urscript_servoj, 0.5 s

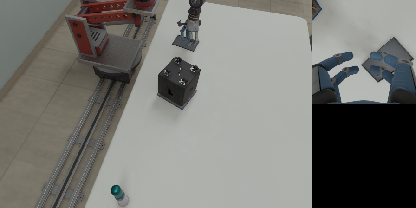R joints 35 31 119 -28 28 -136, 675 -334 67, -6 -23 -97, -60 79 -15, 35, tips 19 -30 131, 18 21 131, -18 20 130, -18 -20 130. Torso joints 355. Base. Camera 778 -1381 1001, -15 52 -84, 96 27 0
servoj([0.6179, 0.5443, 2.0743, -0.4948, 0.4862, -2.3812])
rq_move(185)
set_thumb([0.019, -0.030, 0.131])
set_index([0.018, 0.021, 0.131])
set_middle([-0.018, 0.020, 0.130])
set_ring([-0.018, -0.020, 0.130])
set_torso([0.355])
set_base([0.000, 0.000, 0.0000])

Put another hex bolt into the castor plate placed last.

servoj([0.5122, 0.5642, 2.1649, -0.6302, 0.3698, -2.6840])
rq_move(229)
set_thumb([0.019, -0.015, 0.131])
set_index([0.018, 0.011, 0.131])
set_middle([-0.018, 0.012, 0.130])
set_ring([-0.018, -0.012, 0.130])
